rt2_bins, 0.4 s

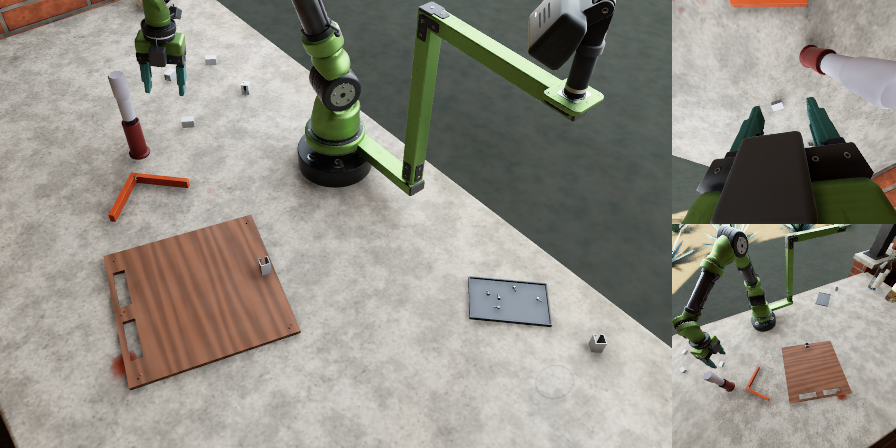R 249 -286 157, 10 -5 -99, 79 -61 10, 62. Camera 659 857 970, -41 -54 -74, -79 61 0

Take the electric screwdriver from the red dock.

0 151 101 141 194 92 99 86
